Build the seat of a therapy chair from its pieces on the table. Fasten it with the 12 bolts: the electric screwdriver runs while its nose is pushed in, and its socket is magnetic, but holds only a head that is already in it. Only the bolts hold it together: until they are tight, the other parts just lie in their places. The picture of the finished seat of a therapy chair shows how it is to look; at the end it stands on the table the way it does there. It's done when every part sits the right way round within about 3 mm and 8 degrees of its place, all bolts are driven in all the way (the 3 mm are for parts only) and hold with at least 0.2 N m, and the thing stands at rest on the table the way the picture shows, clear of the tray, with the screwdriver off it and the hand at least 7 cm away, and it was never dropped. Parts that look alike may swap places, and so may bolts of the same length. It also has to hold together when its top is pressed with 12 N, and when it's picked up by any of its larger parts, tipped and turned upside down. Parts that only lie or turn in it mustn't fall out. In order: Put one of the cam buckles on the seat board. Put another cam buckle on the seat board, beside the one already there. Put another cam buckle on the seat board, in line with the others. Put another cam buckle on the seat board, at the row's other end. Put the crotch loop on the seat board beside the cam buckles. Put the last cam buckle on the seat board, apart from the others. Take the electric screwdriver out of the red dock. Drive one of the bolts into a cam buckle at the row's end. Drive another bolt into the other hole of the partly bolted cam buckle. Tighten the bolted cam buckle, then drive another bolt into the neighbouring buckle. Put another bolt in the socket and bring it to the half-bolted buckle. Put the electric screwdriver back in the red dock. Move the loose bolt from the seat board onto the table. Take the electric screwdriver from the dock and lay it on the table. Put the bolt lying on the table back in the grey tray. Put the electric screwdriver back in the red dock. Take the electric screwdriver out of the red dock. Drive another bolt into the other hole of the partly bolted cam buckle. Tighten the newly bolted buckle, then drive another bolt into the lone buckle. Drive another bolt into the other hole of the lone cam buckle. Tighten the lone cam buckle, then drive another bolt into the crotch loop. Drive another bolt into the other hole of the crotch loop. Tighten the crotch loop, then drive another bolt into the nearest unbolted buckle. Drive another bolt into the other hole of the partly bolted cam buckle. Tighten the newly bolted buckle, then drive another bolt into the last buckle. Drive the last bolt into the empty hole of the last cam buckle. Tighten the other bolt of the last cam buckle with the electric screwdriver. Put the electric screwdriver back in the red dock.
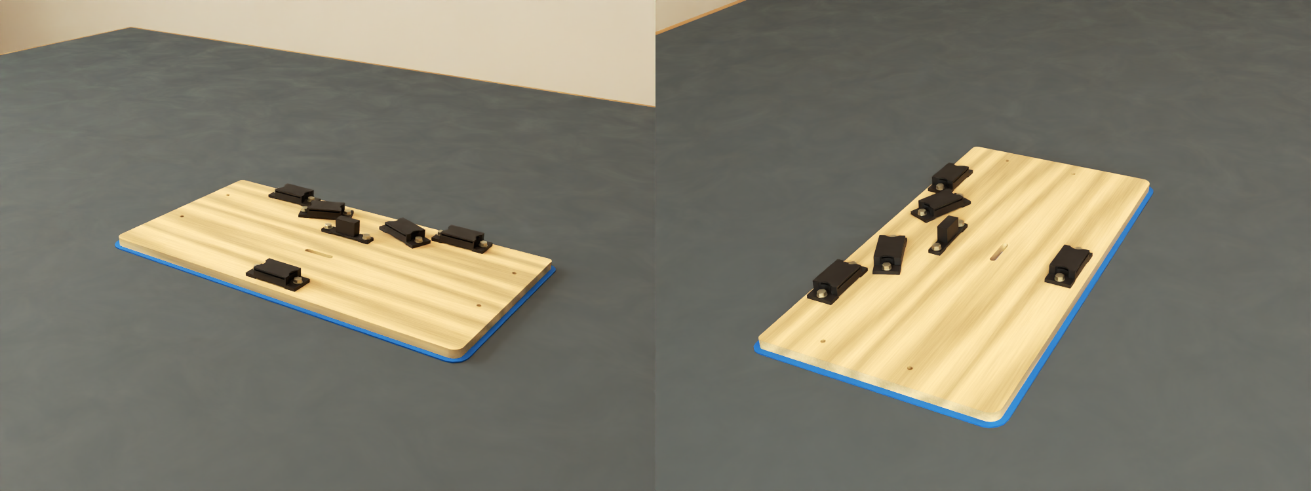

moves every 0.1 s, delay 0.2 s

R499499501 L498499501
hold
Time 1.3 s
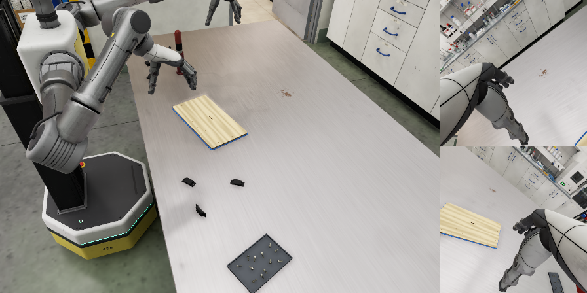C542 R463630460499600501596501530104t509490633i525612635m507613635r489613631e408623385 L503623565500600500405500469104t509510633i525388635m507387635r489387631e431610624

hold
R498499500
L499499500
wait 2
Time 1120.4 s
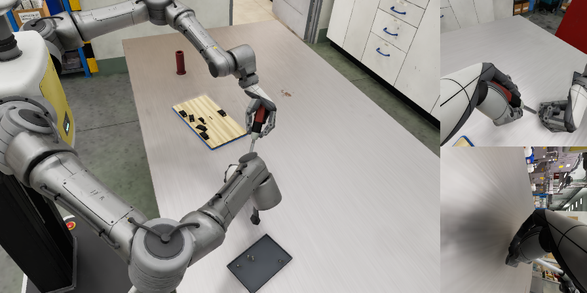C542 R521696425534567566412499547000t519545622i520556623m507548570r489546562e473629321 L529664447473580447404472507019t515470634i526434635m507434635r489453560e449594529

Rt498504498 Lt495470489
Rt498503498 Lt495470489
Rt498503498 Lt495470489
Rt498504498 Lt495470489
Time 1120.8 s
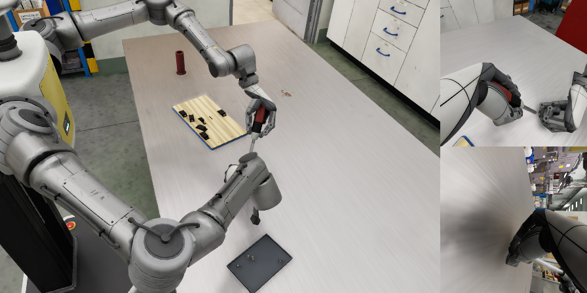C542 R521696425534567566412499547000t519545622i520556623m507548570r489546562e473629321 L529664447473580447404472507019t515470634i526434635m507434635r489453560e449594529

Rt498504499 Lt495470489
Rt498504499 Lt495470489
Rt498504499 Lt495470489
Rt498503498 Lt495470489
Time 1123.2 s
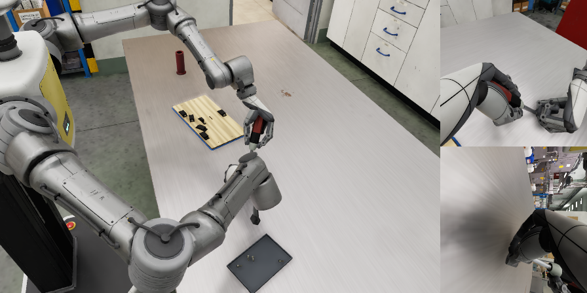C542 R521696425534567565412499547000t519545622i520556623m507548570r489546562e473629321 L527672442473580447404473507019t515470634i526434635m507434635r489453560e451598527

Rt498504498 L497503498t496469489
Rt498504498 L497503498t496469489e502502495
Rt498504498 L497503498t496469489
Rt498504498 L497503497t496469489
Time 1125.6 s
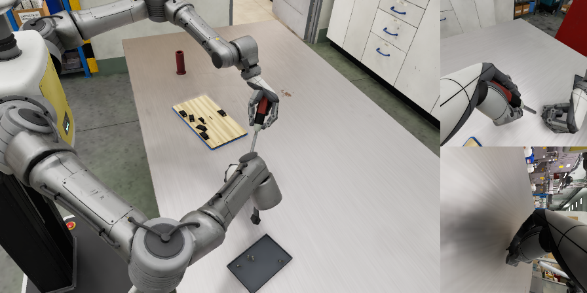C542 R521696425534567566412499547000t519546621i520556623m507548570r489546562e473629321 L531658452473580447404473507019t515470634i526434635m507434635r489453560e448592532

Rt500503499 Lt496469488
Rt500503499 L498498501t496469488
Rt500503499 Lt496469488
Rt500503499 Lt496469488
Rt500503499 Lt496469488
Rt500503499 Lt496469488
Rt500503499 Lt496469488
Rt500503499 Lt496469488
Rt500503499 Lt496469488
Rt500503499 Lt496469488
Rt500503499 Lt496469488
Rt500503499 Lt496469488
Rt500503499 Lt496469488
Rt500503499 Lt496469488
Rt500503499 Lt496469488
Rt500503499 Lt496469488
Rt500503499 Lt496469488
Rt500503499 Lt496469488
Rt500503499 Lt496469488
Rt500503499 Lt497469488
Rt500503499 Lt497469488
Rt500503499 Lt497469488
Rt500503499 Lt497469488
Rt500503499 Lt497469488
Rt500503499 Lt497469488
Rt500503499 Lt497469488
Rt500503499 Lt497469488
Rt500503499 Lt497469488
Rt500503499 Lt497469488
Rt500503499 Lt497469488
Rt500503499 Lt497469488
Rt500503499 Lt497469488
Rt500503499 Lt497469488
Rt500503499 Lt497469488
Rt500503499 Lt497469488
Rt500503499 Lt497469488
Rt500503499 Lt497469488
Rt500503499 Lt497469488
Rt500503499 Lt497469488
Rt500503499 Lt497469488
Rt500503499 Lt497469488
Rt500503499 Lt497469488
Rt500503499 Lt497469488
Rt500503499 Lt497469488
Rt500503499 Lt497469488
Rt500503499 Lt497469488
R499495501499500500500t500503499 L495496504501500499500t497469488
R499491502498499501500t500503499 L491493509503500499500t497469488
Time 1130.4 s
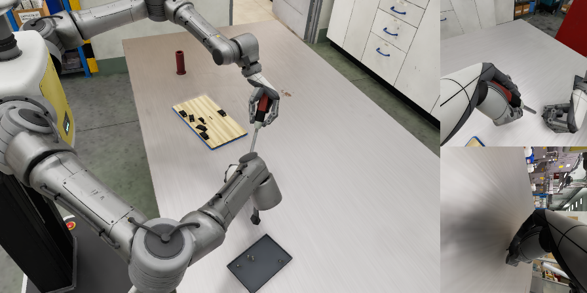C542 R521696425534567566412499547000t519546621i520556623m507548570r489546562e473629321 L531658452473580447404473507019t515470634i526434635m507434635r489453560e448592532

R499482506493497503500t500501499i500498499m500500501r501500501 L484487518506500498500t497469488
R500474511487496505500t499497500i499502500m500498504r501499505 L477482526509500496500t497469488e483473517
R502470517481494508500t499494501i499506501m500497506r500499506 L472480533510500496500t497469488
R502470520477492510500t499494501i499506501m499499508r500499506 L469481536511500496500t497469488
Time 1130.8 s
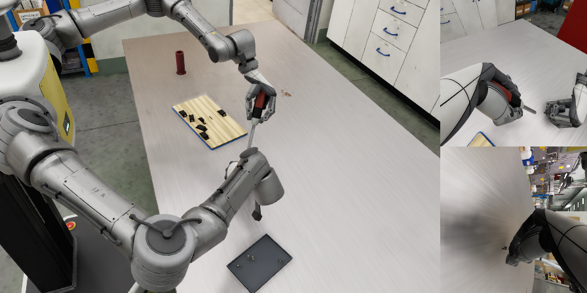C542 R521691426530573561411500545000t519546621i520556623m507548570r489545563e477623325 L527655458476584452403475505019t515470634i526434635m507434635r489453560e443584538

R503475522475492510500r500499505e531474560 L469484538512500496500t497469488e473473522
R503481523474492509500m499501504 L469486538513500496500t497469488
R502487522474492508500 L470489538513500496500t497469488
R501493521474492507500m500501502 L470492538513500495500t497469488
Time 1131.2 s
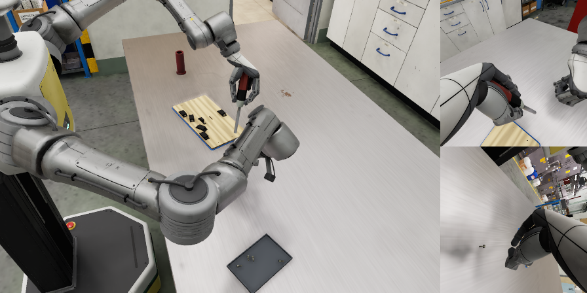C542 R522681434513592536406500534000t518539622i519562624m507546578r489544570e489613347 L514648474482593467402482501019t515470634i526434635m507434635r489453560e430571548

R500497517478494505500 L469496538513500495500t497469488e473489519
R499499512485496504500 L468500538513500496500t497469488
R499500506492497502500 L468502536512500497500t497469488
L469504534511500497500t497469488
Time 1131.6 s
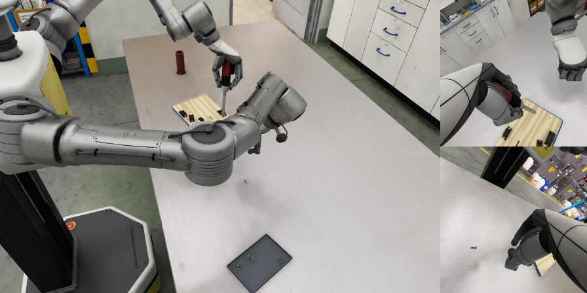C542 R523679440501600504403500524000t518539622i519563624m507547580r489544571e494610372 L502646491490598486401490497019t515470634i526434635m507434635r489453560e416567558

L475505527509499497500t497469488
L483504518507500498500t497469488
L491502509504500500500t497469488e496499501
Lt497469488
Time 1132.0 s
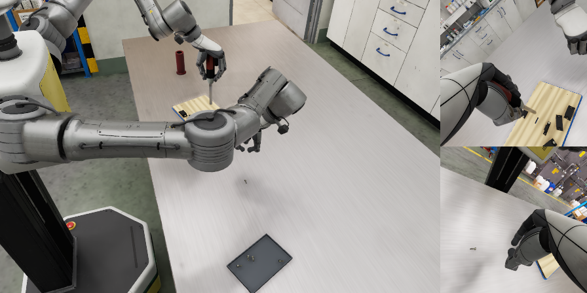C542 R522679441500600499402500522000t518539622i519563624m507547580r489544571e494610374 L490648505496600500400496495019t515470634i526434635m507434635r489453560e406568566

Lt497469488
Lt497469488
Lt497469488
Lt497469488
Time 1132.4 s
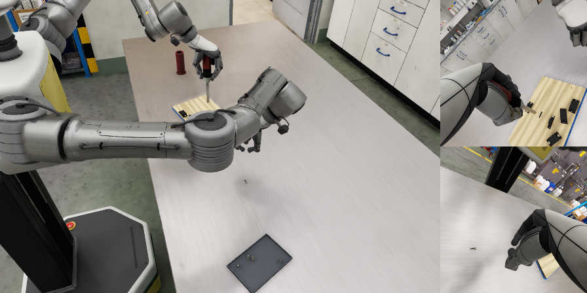C542 R523679441500600499402500522000t518539622i519563624m507547580r489544571e494610374 L489649507496600502400496495019t515470634i526434635m507434635r489453560e406567565

Lt497469488
Lt497469488
Lt497469488
Lt497469488
Lt497469488
Lt497469488
Lt497469488
Lt497469488
Lt498469488
Lt498469488
Lt498469488
Lt498469488
Lt498469488
Lt498469488
Lt498469488
Lt498469488
Lt498469488
Lt498469488
Lt498469488m499513494
Lt498469488
Lt498469488
Lt498469488
Lt498469488
Lt498469488
Lt498469488
Lt498469488
Lt498469488
Lt498469488
Lt498469488
Lt498469488
Lt498469488
Lt498469488
Lt498469488
Lt498469488
Lt498469488
Lt498469488
Lt498469488
Lt498469488
Lt498469488
Lt498469488
R499499498 Lt498469488
R499499496500496500500 Lt498469488
R498501492499491500500 Lt498469488
R498507487498484500500e500503510 Lt498469488
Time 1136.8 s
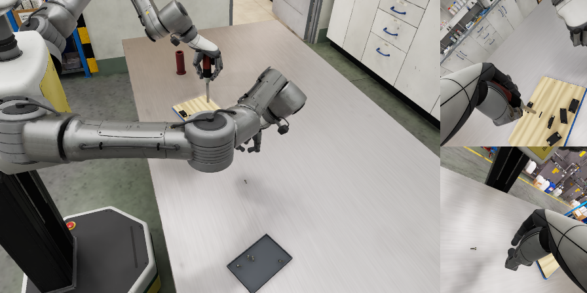C542 R523679440500600500402500520000t518539622i519563624m507547580r489544571e494610374 L489649507496600502400496495019t515470634i526434635m507434635r489453560e406567565

R497514482498478500500 Lt498469488
R497522481498477500500 Lt498469488
R497528483498479500500 Lt498469488
R497524488499485500500 Lt498469488
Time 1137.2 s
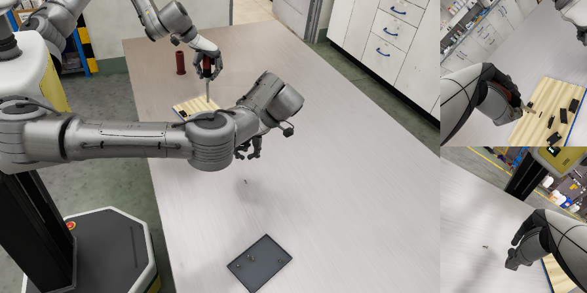C542 R522685434501600498400500491000t518539622i519563624m507547580r489544571e494613376 L489649507496600502400496495019t515470634i526434635m507434635r489453560e406567565

R497515493499491499500 Lt498469488
R498507496 Lt498469488
Lt498469488
Lt498469488
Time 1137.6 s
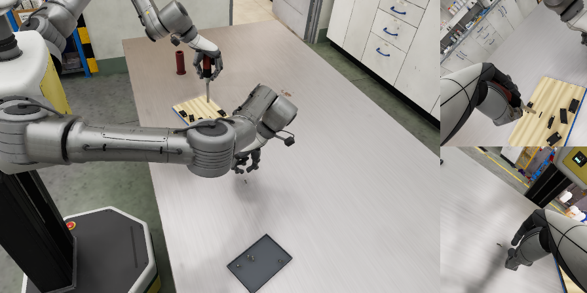C542 R522693430502600496403501476000t518539622i519563624m507547580r489544571e494617377 L489649507495600502400496495019t515470634i526434635m507434635r489453560e406567565

Lt498469488
Lt498469488
Lt498469488
Lt498469488
Lt498469488
Lt498469488
Lt498469488
Lt498469488
Lt498469488
Lt498469488
Lt498469488
Lt498469488
Lt498469488
Lt498469488
Lt498469488
Lt498469488
Lt498469488
Lt498469488
Lt498469488
Lt498469488
Lt498469488
Lt499469488
Lt499469488
R499501496500499500500 Lt499469488
R499503491500498500500e500500500 Lt499469488
R500506487500497500500 Lt499469488
R500508486500496500500 Lt499469488
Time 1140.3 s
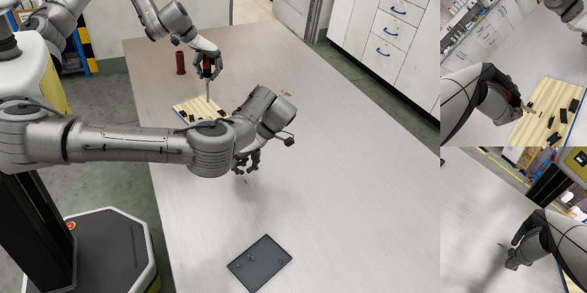C542 R522694429502600496403501475000t518539622i519563624m507547580r489544571e494617376 L489649507496600502400496495019t515470634i526434635m507434635r489453560e406567565

R499508489 Lt499469488
R499506495 Lt499469488
R498504499 Lt499469488
Lt499469488
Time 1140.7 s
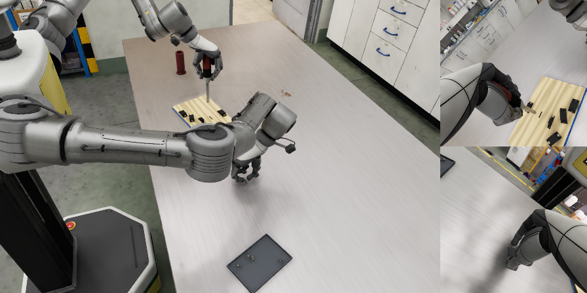C542 R522697425502600496404500471000t518539622i519563624m507547580r489544571e494619374 L489649507495600502400496495019t515470634i526434635m507434635r489453560e406567565

Lt499469488
Lt499469488
Lt499469488
Lt499469488
Ri500500501 Lt499469488
Lt499469488
R499500499t500502500i500498500 Lt499469488
R500501499t501505500i501495500 Lt499469488
R500502500 Lt499469488
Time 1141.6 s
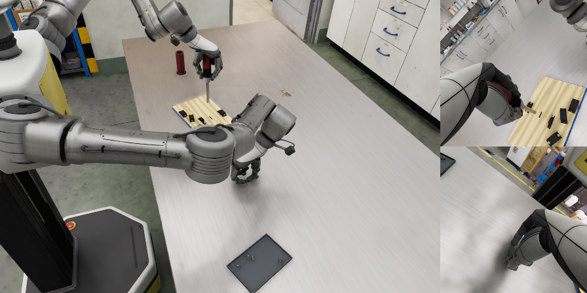C542 R522698425502600496404500471000t518539622i519562624m507547580r489544571e494619374 L489648507496600502400496495019t515470634i526434635m507434635r489453560e406567565

Rt501505500i500495500 Lt499469488
Rt500501500i499500500 Lt499469488
Rt500503499i500498499m500500498r500500499 Lt499469488
Rt500504498i500497498m500500496r500500497 Lt499469488
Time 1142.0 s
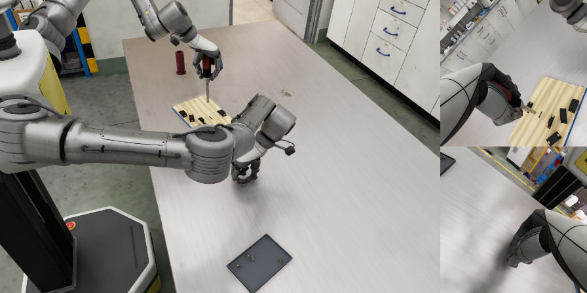C542 R522698425502600496404500471000t519544623i519558623m507547580r489544571e494619374 L489648507496600502400496495019t515470634i526434635m507434635r489453560e406567565

R499501499t500504498 Lt499469488
Rt500504499m500500497r500500497 Lt499469488
Rt500503499m500500497r500500497 Lt499469488
Rt500503499m500500497r500500497 Lt499469488
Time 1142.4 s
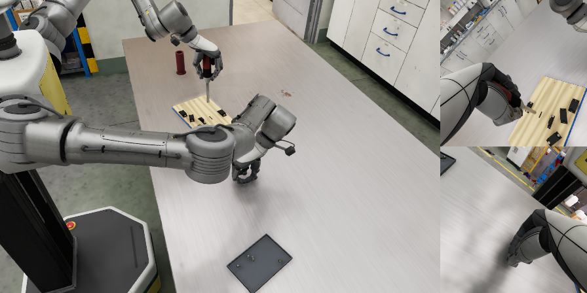C542 R522698425502600496404501471000t519545622i520557622m507547576r489544568e494619374 L489649507495600502400496495019t515470634i526434635m507434635r489453560e406567565

Rt500503499m500500497r500500497 Lt499469488
Rt500503499m500500497r500501497 Lt499469488
Rt500503499m500500497 Lt499469488
Rt500503499m500500497r500501498 Lt499469488
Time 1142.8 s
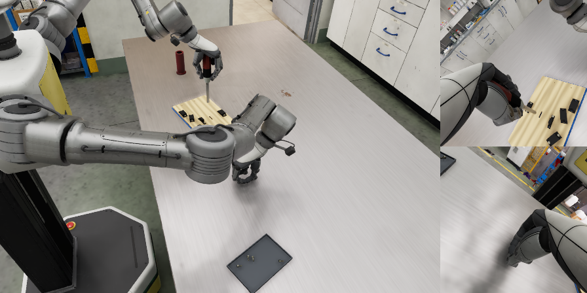C542 R522698425502600496404501471000t519545622i520557622m507547573r489544564e494619374 L489649507496600502400496495019t515470634i526434635m507434635r489453560e406567565

Rt500503499m500501498r500501499 Lt499469488
Rt500503499r500501499 Lt499469488
Rt500503499 Lt499469488
R499498499t500503499 Lt499469488
R499494499t499503499 Lt499469488
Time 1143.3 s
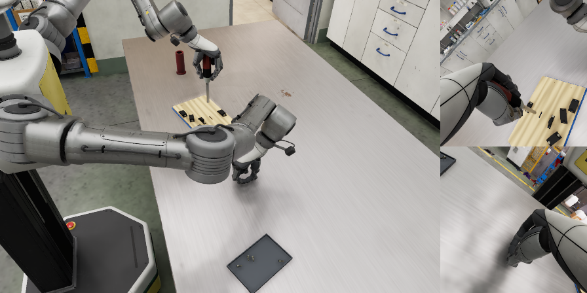C542 R522698425502600496404501471000t519545622i520557622m507548570r489546562e494619374 L489649507496600502400496495019t515470634i526434635m507434635r489453560e406567565

R499489499503502500500t499503499 Lt499469488
R499485498507505501500t499503499 Lt499469488
R499485497511510502500t499503499 L501497496499500500500t499469488
R499488496517516503500t499503499 L506496491498500501500t499469488
